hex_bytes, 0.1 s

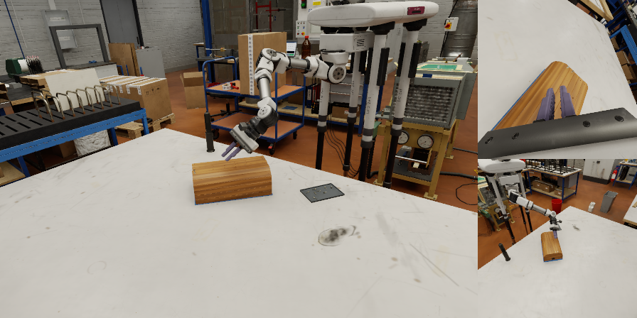R -75 485 1062, -75 65 -15, -63 -62 47, 12. Base. Camera 661, -2 42 90, 100 5 0

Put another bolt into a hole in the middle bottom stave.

7EE76C79B85A7E66A1E51800800800
